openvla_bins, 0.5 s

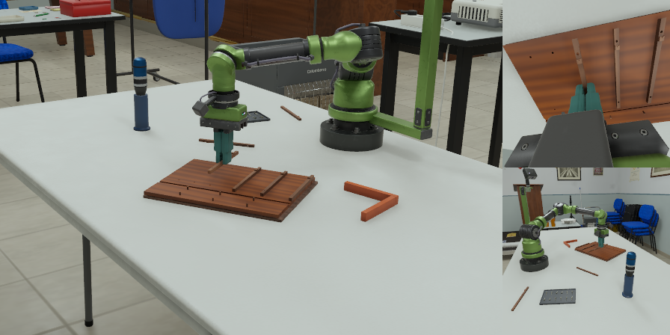R -62 -23 1673, -1 95 32, 93 13 -35, 6. Camera 598, 2 -94 -33

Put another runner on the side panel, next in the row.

123 145 136 130 128 128 0
